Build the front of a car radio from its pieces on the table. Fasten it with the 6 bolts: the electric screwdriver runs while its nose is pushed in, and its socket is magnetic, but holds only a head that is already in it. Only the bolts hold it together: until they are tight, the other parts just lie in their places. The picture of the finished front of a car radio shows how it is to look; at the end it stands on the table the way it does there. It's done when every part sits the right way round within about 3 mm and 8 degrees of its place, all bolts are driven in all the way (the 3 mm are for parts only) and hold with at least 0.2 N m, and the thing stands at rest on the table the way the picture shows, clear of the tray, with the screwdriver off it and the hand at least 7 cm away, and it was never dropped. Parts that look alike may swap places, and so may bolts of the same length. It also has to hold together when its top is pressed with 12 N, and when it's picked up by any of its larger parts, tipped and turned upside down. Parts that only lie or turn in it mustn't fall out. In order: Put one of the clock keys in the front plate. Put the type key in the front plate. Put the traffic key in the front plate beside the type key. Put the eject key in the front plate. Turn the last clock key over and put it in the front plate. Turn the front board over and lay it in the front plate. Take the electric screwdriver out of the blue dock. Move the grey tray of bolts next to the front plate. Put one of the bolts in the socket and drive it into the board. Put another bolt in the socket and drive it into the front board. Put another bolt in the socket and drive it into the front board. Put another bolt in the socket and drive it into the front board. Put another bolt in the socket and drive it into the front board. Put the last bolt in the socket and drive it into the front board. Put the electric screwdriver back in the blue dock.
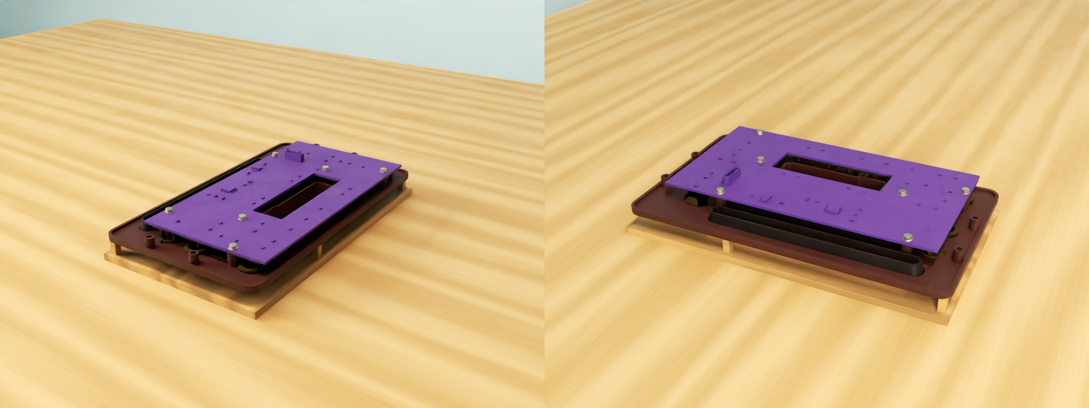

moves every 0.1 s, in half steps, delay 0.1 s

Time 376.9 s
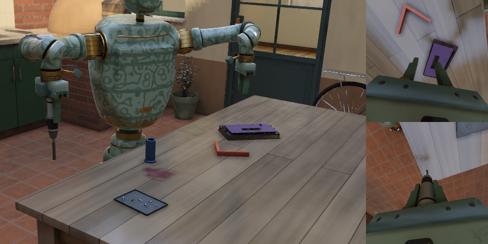C518 R398610582500600500575500434031e367565649 L564614719500600500472500596043e577557794

B518453490
B515462492
B510472494
B506484497
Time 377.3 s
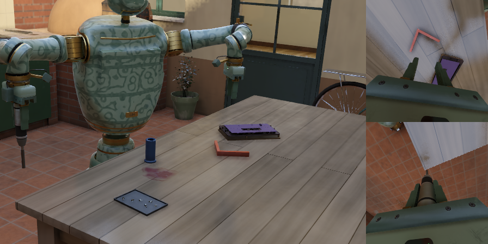C518 R380611565500600501573500432031e348565631 L550614696500600500475500597043e563557769

B503492499
B504492498
B508484496
B512475494
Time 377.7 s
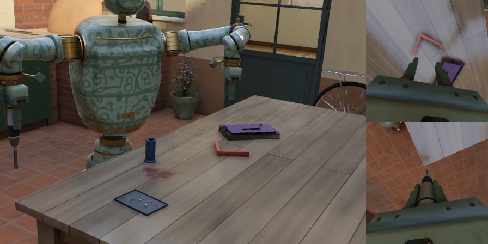C518 R376609562500600500572500431031e344565626 L547614692499600499476501597043e560557763

B516467493
B519461491
B521456490
B522453490
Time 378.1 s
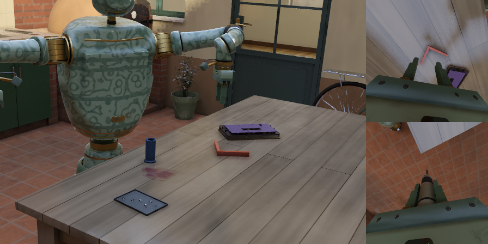C518 R361610546500600500570500429031e331565612 L535614672499600500479500598043e551557743

B522453490
B522453489
B521456490
B519461491
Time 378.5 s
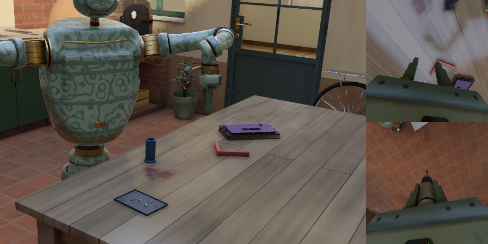C518 R343610529500600500568500427031e315565596 L521614649500600500482500598043e539557719

B516467493
B512476495
B507485496
B503493498
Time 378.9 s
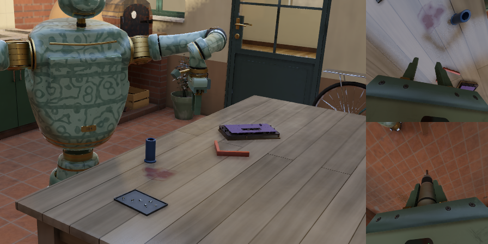C518 R333610520500600500567500426031e308565588 L513614636500600500483500599043e533557708

hold
hold
hold
hold
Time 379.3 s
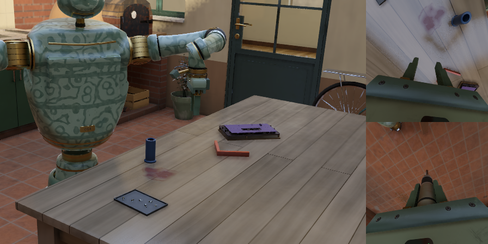C518 R332610519500600500567500426031e306565587 L513614636500600500484500599043e532557706

hold
hold
hold
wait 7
L498500498500502500540
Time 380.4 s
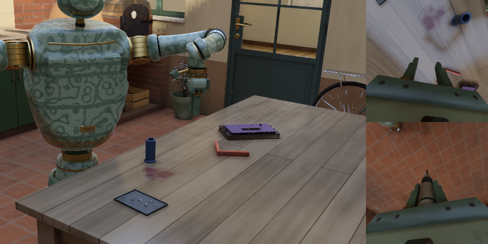C518 R332610520500600500567500426031e306565587 L513614636500600500484500599043e532557706

L494504491500504500540
L485512479500508500540
L475522462500514500527
L464530448500520500500
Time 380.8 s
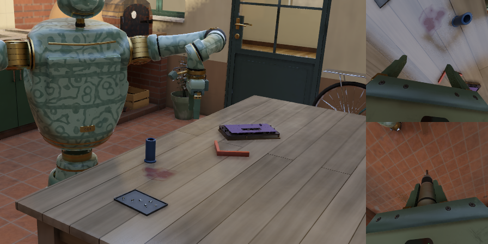C518 R332610520500600500567500426031e306565587 L510616632500600500488500599110e531557700

L456538438498524500500
L451540435498526500500
L449540433498528500500
L448540431498528500500
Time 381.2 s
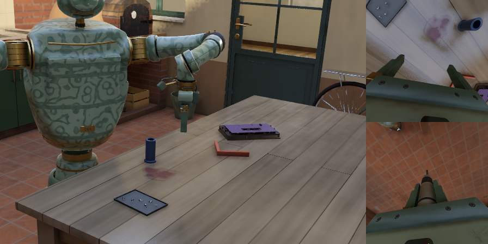C518 R332610520500600500567500426031e306565587 L501624618499600500507500600110e527560682

L452540429498528500500
L453540426498528500500
L451540427498528500500
L451542427498528500500
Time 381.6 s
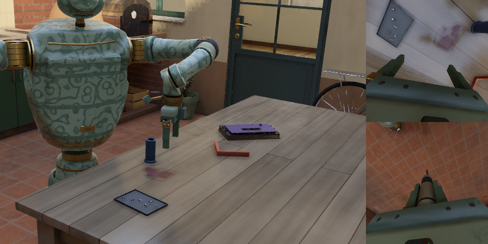C518 R332610519500600500567500426031e306565587 L491632604499600500526500597110e521563669

L451544427498528500500
L452544429498528500500
L452540431498528498500
L455538434498528498500
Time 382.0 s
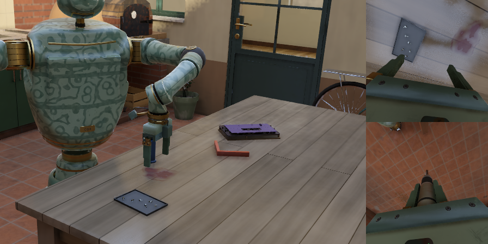C518 R332610519500600500567500426031e306565587 L480643586499600501548500588110e504571649

L459540441498524500500
L468542456498518500500
L482540473498510498500
L493532487498506498500
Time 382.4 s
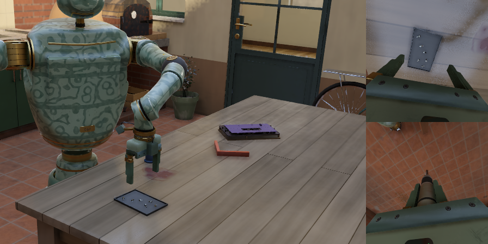C518 R332610519500600500567500426031e306565587 L471653574499600501562500579110e490579640

L499520494
L500512498
hold
hold
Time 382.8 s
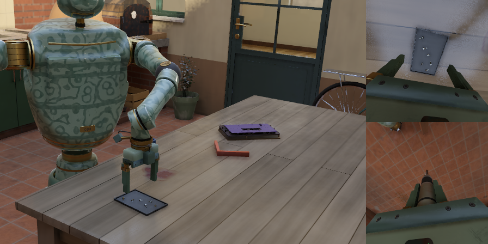C518 R332610519500600500567500426031e306565587 L471657573499600501563500578110e488581640

hold
hold
hold
L500498502
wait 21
L500500502
L500506502
L500514502
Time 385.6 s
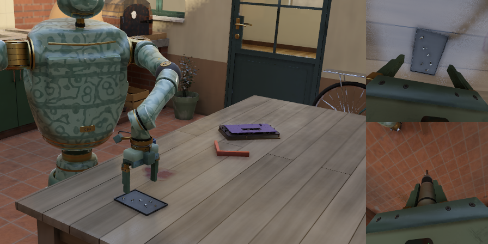C518 R332610519500600500567500426031e306565587 L471657573499600500563500578110e488582640

L500524502
L502534502
L502538500
L500536500
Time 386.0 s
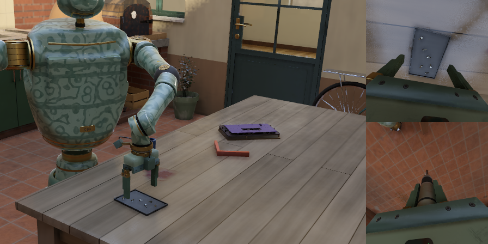C518 R332610519500600500567500426031e306565587 L471664573499600501563500578110e486586640

L498528498498502500500
L498522500
L498512500
L500506502
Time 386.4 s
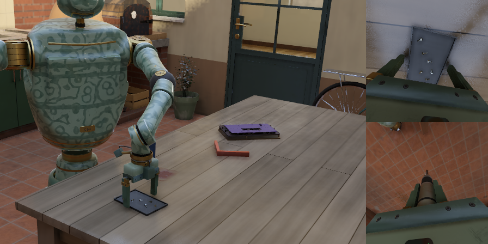C518 R332610519500600500567500426031e306565587 L471669573499600500564501577110e484590640

L500502502
hold
hold
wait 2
L500498502500500500495
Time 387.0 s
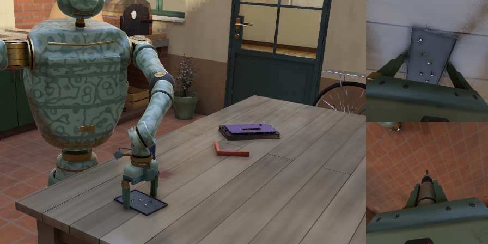C518 R332610519500600500567500426031e306565587 L471671573499600500564501577110e483590640

hold
L500498500500500500495
L500498500500500500495
L498500502500500500495
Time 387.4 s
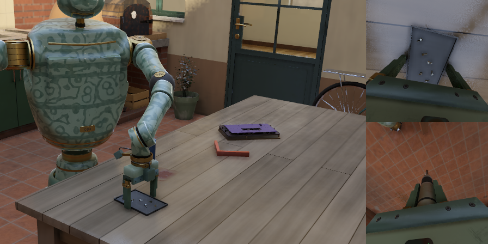C518 R332610519500600500567500426031e306565587 L471670572499600500564500577100e483590639

L500500502500500500495
L500498502500500500495
L500498500500500500495
hold
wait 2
